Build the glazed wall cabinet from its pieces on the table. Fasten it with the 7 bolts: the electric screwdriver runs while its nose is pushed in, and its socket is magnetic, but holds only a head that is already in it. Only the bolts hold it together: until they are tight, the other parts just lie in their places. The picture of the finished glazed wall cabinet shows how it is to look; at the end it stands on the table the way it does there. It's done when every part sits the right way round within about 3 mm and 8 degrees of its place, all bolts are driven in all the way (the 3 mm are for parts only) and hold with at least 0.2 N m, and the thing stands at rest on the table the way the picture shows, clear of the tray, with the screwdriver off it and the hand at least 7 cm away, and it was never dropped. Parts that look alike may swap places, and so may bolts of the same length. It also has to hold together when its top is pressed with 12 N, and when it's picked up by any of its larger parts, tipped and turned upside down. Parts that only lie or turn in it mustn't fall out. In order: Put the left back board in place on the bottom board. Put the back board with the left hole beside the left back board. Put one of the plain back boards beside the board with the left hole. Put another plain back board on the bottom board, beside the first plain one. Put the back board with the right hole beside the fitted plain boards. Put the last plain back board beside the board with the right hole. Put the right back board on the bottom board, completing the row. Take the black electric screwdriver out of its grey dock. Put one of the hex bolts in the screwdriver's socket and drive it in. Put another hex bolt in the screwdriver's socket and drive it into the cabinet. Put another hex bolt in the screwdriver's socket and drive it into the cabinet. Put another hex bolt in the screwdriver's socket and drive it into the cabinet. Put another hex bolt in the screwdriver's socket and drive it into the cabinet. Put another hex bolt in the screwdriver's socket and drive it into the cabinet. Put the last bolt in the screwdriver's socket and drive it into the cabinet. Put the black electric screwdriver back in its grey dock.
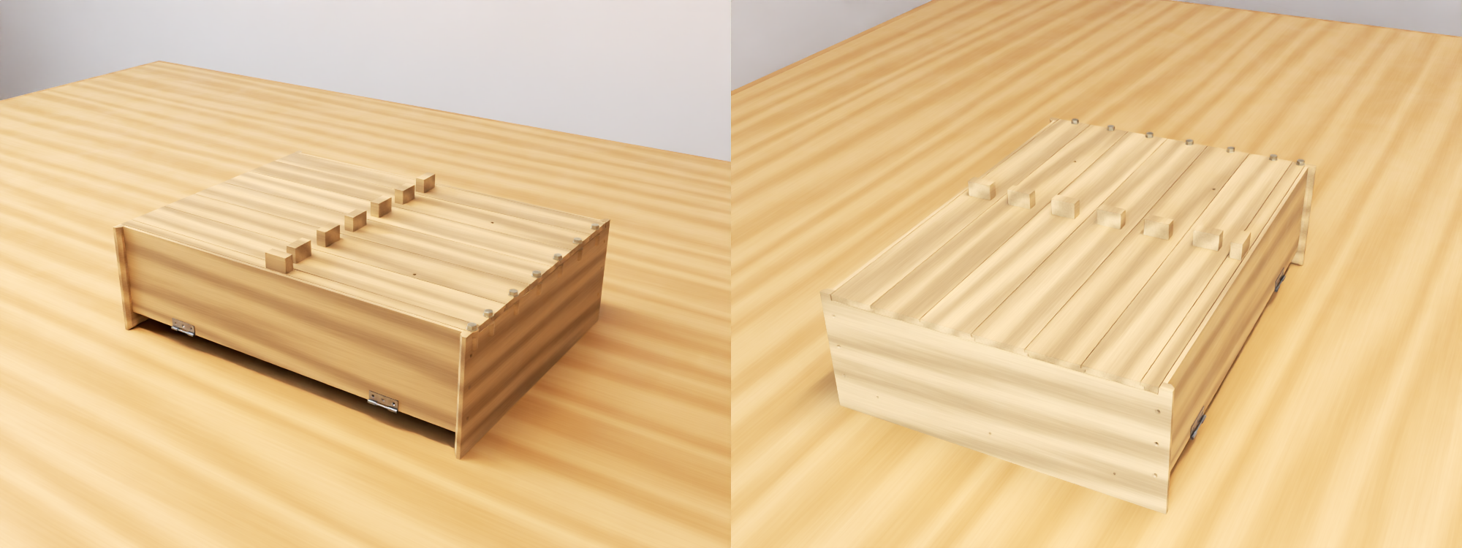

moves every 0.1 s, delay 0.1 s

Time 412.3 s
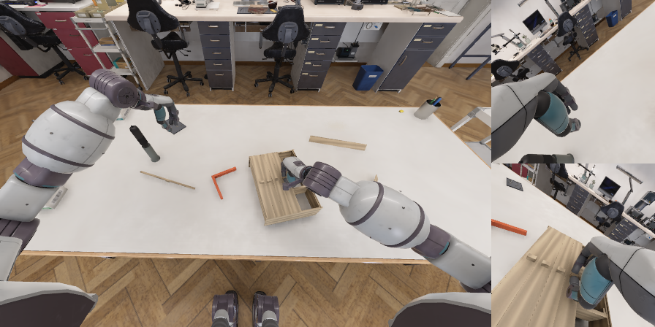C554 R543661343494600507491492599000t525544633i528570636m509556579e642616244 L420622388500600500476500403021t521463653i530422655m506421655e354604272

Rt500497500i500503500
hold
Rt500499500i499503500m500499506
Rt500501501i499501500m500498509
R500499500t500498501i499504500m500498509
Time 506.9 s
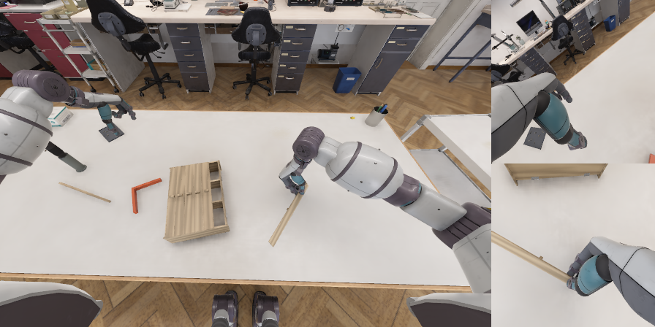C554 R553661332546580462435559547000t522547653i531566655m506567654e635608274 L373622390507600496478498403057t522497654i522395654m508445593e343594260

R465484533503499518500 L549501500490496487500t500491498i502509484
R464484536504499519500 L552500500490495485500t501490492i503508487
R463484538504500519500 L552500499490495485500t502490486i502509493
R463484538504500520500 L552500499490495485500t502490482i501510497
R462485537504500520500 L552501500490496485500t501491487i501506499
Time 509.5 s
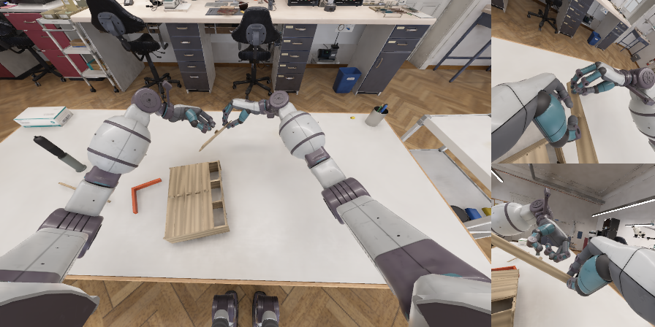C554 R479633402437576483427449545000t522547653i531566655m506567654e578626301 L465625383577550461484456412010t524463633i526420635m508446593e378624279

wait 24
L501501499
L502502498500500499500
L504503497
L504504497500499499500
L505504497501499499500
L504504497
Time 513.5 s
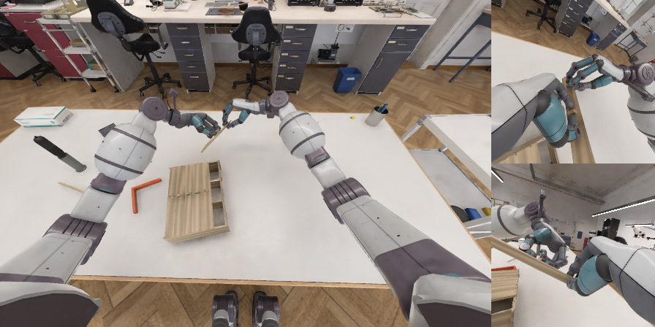C554 R479633402437576483427449545000t522547653i531565655m506567655e578626301 L470629380579548462483457411010t524463633i526420635m508446593e380628276

Lt500499500
Lt500496500i500504500
hold
Lt500496500i500504500
Li501504500
Lt500498500i501504500
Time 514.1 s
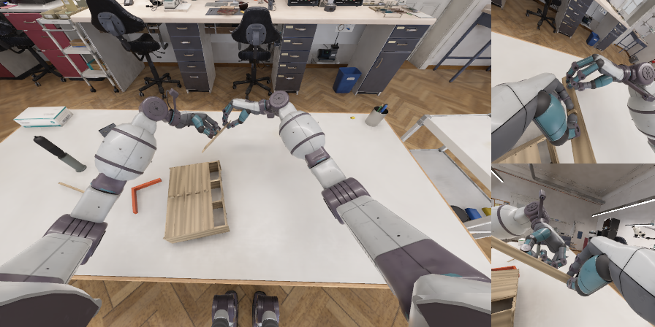C554 R479633402437576483427449545000t522547653i531565655m506567655e578626301 L470629380579548462483457411003t524459633i527425635m508446593e380628276

Lt500498500i501504500
Lt500497500i500504500
Rt503517494 Lt500496500i500504500
Lt500501500i500504501
Li500504501
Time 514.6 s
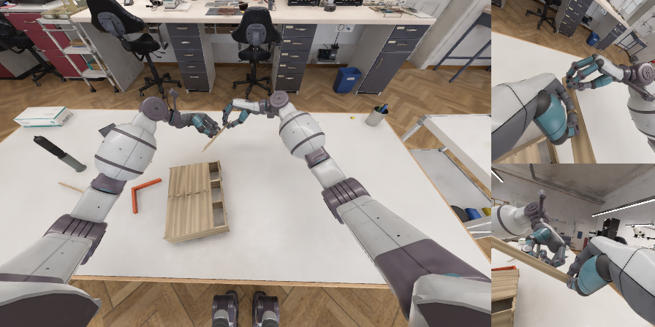C554 R479633402437576483427449545000t522547653i531565655m506567655e578626301 L470629380579548462483457411000t524456634i527430635m508446593e380628276

Lt500499499i500501499m500500499
Lt501495498i501501498m500500497
Lt501493497i501503497m500501496
Lm500500496
Li500504498m500500496
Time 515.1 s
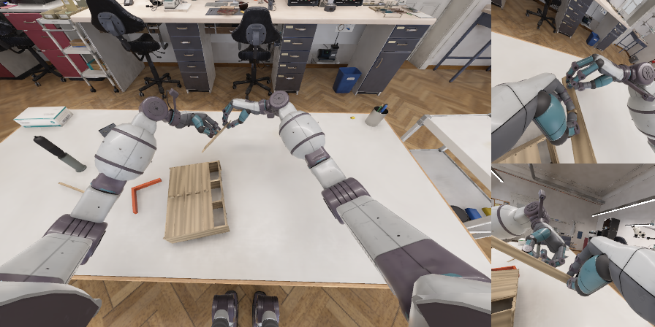C554 R479633402437576483427449545000t522547653i531565655m506567655e578626301 L470629380579548462483457411000t524455632i528431635m508446589e380628276

Lm500500496
Lm500500496
Lt501495499m500500496
Lm500500496
Lm500500496
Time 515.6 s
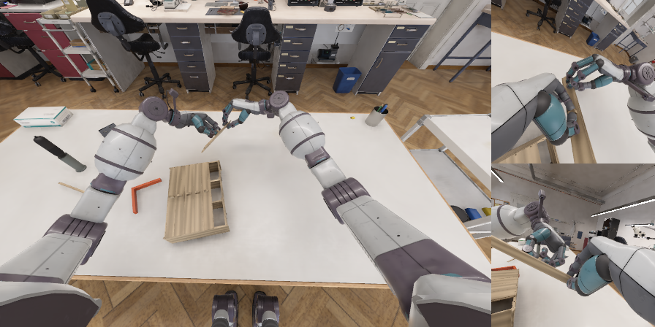C554 R479633402437576483427449545000t522547653i531565655m506567655e578626301 L470629380579548462483457411000t524455633i527431635m509446583e380628276

Lm500500497
Lm500499497
Rm501494497
Lm500499499
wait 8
Li501505497
hold
hold
hold
Rt501508498i499494498m500497499
Rt500499500i500501500m500500501
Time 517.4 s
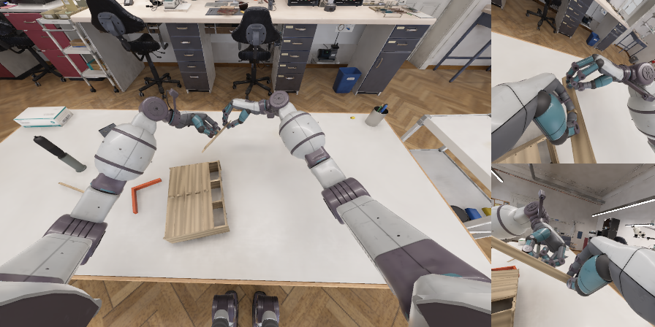C554 R479633402437576483427449545000t522547653i530566655m506567655e578626301 L470629380579548462483457411000t524455633i527431635m509444579e380628276

Rm500501500
hold
Rt500500499i500501500m500501499
Rt500499500i500502500m500502500
Rt501498500i500503500m500502500
Rt501500500i500501500m500501500
R502498500t501497500i500503500m500504500 Lt500496498
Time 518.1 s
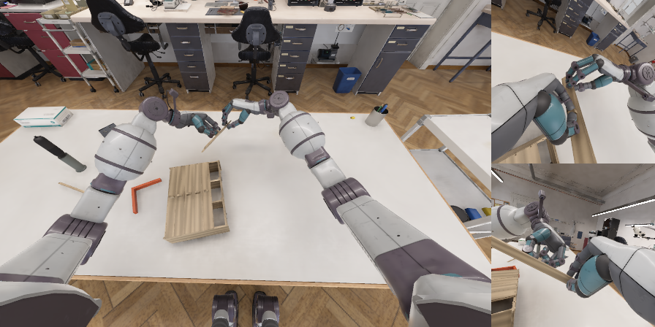C554 R479633402437576483427449545007t522543653i531569655m506570655e578626301 L470629380579548462483457411000t524455633i527431635m509444579e380628276

R504494501t500494500i500508500m500508500
R508489503t499493500i500509500
R512483504i499507500
R516480505 Lt501496499
R517479505
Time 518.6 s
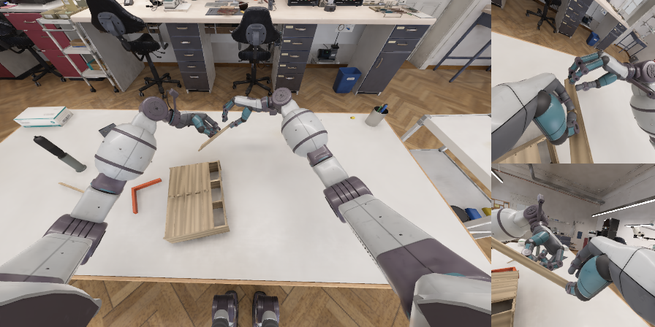C554 R482628403437576483427449545022t521536653i530578655m506578655e580623303 L470629380579548462483457411000t524455632i527431635m509444579e380628276

R515483504t500501500
R511488503
R506493502
hold
hold
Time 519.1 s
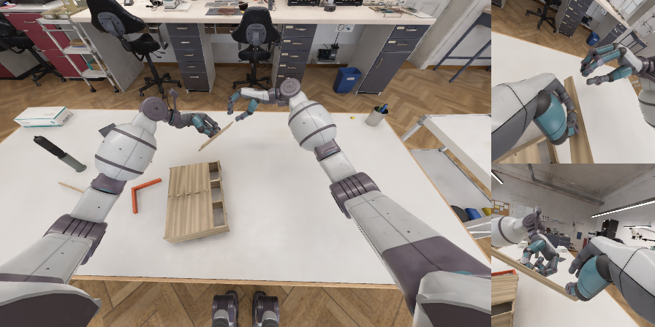C554 R488621404437576483427449545022t521537653i530579655m506578655e583621304 L470629380579548462483457411000t524455633i527431635m509444579e380628276

hold
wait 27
Lt501497499
hold
hold
hold
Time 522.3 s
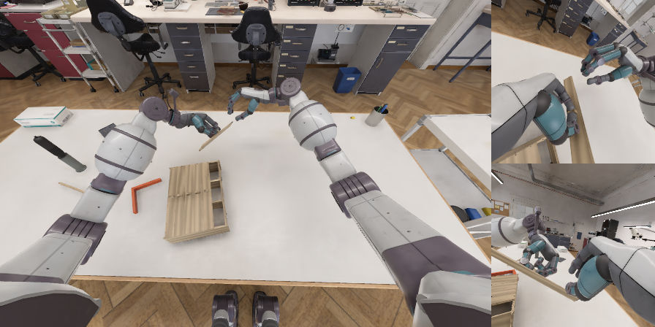C554 R488621404437576483427449545022t521537653i530579655m506578655e583621304 L470629380579548462483457411000t524455633i527432635m509444579e380628276

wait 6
Li501506497
hold
hold
hold
hold
hold
R503500500 L500499499500500501500
R508500499500502499500 L500497496501500503500
R517501496499505497500 L500495492502500506500
R528500492498508494500 L501493486502500510500
R538499489498510492500 L502491481502500514500
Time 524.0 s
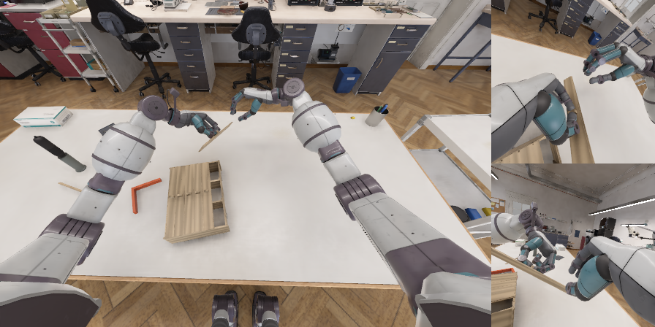C554 R494621403439578486428452550022t521537653i530579655m506578655e589622300 L470628377575555463487457411000t524455633i527432635m509444579e377626276

R547499488498513490500 L502490477503500518500
R551499487498514489500 L502492475503500520500
R553498487497515488500e551488475 L501492474503500520500
R553498488497515488500 L502495474503501520500
R554499489497515489500 L501498475503501520500
